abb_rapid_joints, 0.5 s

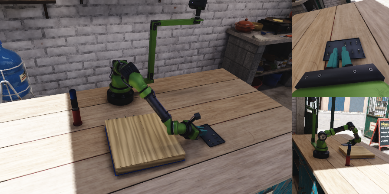R joints 11 65 34 80 29 59 41, 478 285 39, -9 89 -45, 100 10 0, 14. Camera 1088 -319 751, -76 35 -55, 39 92 5
MoveAbsJ [11.1,65.0,34.3,79.7,29.3,58.5,41.1], vmax, fine, tool0;
g_MoveTo 14.1;

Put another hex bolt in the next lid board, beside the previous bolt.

MoveAbsJ [8.7,66.9,33.3,74.7,30.2,58.2,43.6], vmax, fine, tool0;
